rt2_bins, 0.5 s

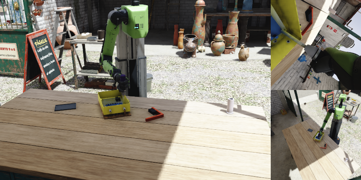R 582 -311 953, 79 -61 -7, 61 79 -8, 0, tips 37 65 102, 19 34 73, 6 33 72, -9 30 65. Base. Camera 2179 -751 1590, -88 30 -37, 34 94 -3

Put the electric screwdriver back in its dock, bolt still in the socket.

0 129 128 130 128 127 128 255 128 128 128 128 128 128 128 128 128 128 128 129 128 128 128
